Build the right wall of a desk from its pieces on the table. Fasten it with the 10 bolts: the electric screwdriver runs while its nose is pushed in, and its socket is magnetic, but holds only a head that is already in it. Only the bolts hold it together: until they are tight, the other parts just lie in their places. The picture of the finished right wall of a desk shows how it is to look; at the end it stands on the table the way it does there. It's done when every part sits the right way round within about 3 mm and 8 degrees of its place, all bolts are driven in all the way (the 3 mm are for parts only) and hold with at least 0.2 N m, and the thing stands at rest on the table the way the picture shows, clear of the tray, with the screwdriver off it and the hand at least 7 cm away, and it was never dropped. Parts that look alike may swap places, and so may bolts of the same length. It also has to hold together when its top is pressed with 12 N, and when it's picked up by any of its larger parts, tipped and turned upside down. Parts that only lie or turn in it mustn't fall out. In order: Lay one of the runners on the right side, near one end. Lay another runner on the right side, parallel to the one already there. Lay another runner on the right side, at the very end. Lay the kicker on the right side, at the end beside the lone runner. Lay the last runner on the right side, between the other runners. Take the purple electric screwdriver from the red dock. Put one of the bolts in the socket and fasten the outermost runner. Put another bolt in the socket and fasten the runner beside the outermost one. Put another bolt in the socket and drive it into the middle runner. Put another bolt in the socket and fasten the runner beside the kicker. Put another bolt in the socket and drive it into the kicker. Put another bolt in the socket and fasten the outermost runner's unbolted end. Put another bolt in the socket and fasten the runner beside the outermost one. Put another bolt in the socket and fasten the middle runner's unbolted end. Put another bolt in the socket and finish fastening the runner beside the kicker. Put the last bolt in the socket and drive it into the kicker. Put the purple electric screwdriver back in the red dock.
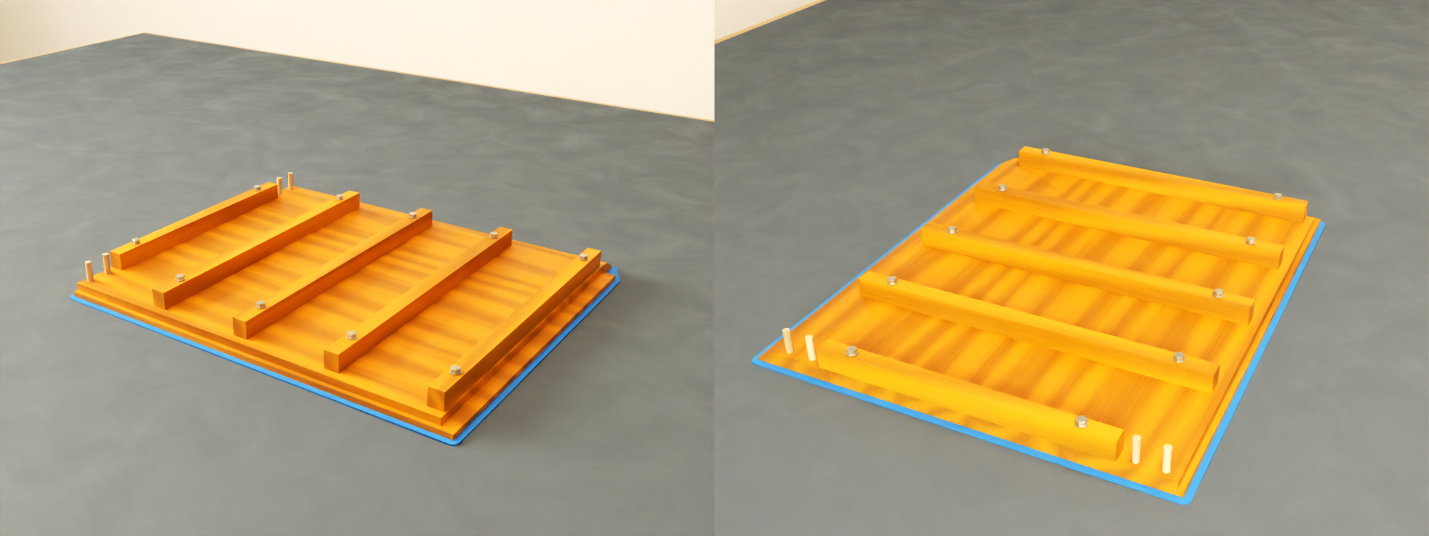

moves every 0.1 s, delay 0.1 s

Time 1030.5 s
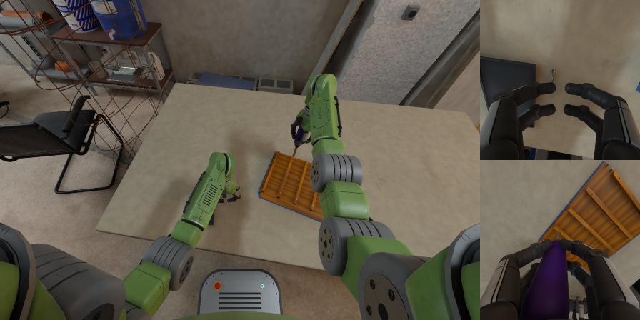C556 R563662388498600498532499405010t519481645i518506645m482507645r482480645e555603311 L484700338499600499600501505011t519514630i518486631m482486631r482514631e457631267 E500556

Ri508474483m508478488r508526488 L500499499500503500500
Ri508474483m508478488r508526488
Ri508474483m508478488r508526488
Ri508473483m508478488r508526488
Ri508473483m508478488r508526488
Ri508474483m508478488r508526488
Ri508474483m508478488r508526488
Ri508473483m508478488r508526488
Ri508473483m508478488r508526488
Ri508473483m508478488r508526488
Ri508473483m508478488r508526488
Ri508473483m508478488r508526488
Ri508473483m508478488r508526488
Ri508473483m508478488r508526488
Ri508473483m508478488r508526488
Ri508473483m508478488r508526488
Ri508473483m508478488r508526488
Ri508473483m508478488r508526488
Ri508473483m508478488r508526488
Ri508473483m508478488r508526488
Ri508473483m508478488r508526488
Ri508473483m508478488r508526488
Ri508473483m508478488r508526488
Ri508473483m508478488r508526488
Ri508473483m508478488r508526488
Ri508473483m508478488r508526488
Ri508473483m508478488r508526488
Ri508473483m508478488r508526488
Ri508473483m508478488r508526488
Ri508473483m508478488r508526488
Ri508473483m508478488r508526488
Ri508473483m508478488r508526488
Ri508473483m508478488r508526488
Ri508473483m508478488r508526488
Ri508473483m508478488r508526488
Ri508473483m508478488r508526488
Ri508473483m508478488r508526488
Ri508473483m508478488r508526488 L499499499500499500500
Ri508473483m508478488r508526488 L496499497500488500500
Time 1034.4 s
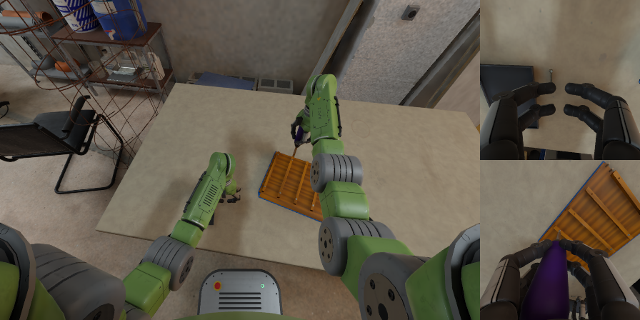C556 R563662388498600498532499405010t519481645i518506645m482507645r482480645e555603311 L485700338499600498600501499011t519514630i518486631m482486631r482514631e457631267 E500556

Ri508473483m508478488r508526488 L491499495501473501500
Ri508473483m508478488r509526488 L488498494501462501500
Ri508473483m508478488r509526488 L487497493501458502500
Ri508473483m508478488r509526488 L487497494501458502500
Ri508473483m508478488r509526488 L486497494500457502500
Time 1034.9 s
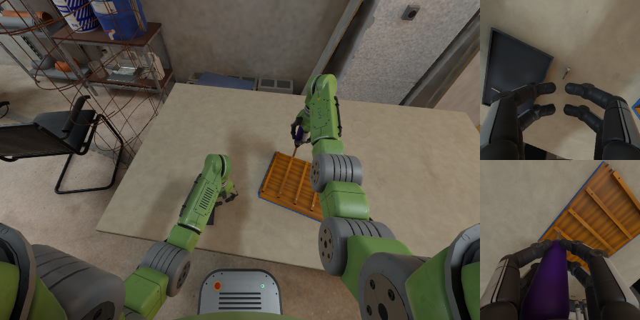C556 R563662388498600498532499405010t519481645i518506645m482507645r482480645e555603311 L480699337498600499589502546011t519514630i518486631m482486631r482514631e455632264 E500556

Ri508473483m508478488r509526488 L487497494500457501500
Ri508473483m508478488r509526488 L488497495501457501500
Ri508473483m508478488r509526488 L487498495501457502500
Ri508473483m508478488r509526488 L487498496501457502500
Ri508473483m508478488r509526488 L487498495501457501500
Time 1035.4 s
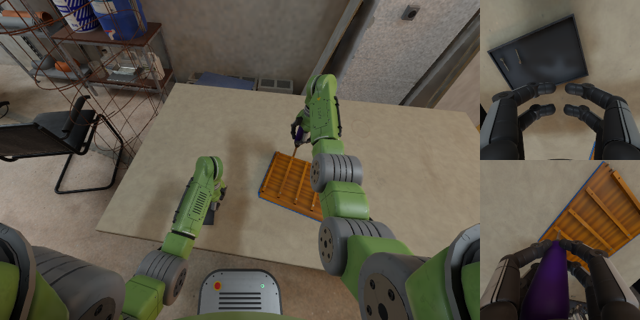C556 R563662388498600498532499405010t519481645i518506645m482507645r482480645e555603311 L473698334497600498531502595011t519514630i518486631m482486631r482514631e453634260 E500556

Ri508473483m508478488r509526488 L487497495501457501500
Ri508473483m508478488r509526488 L488497495501458501500
Ri508473483m508478488r509526488 L488497494501458501500
Ri508473483m508478488r509526488 L487497494501457501500
Ri508473483m508478488r509526488 L487497494501457501500
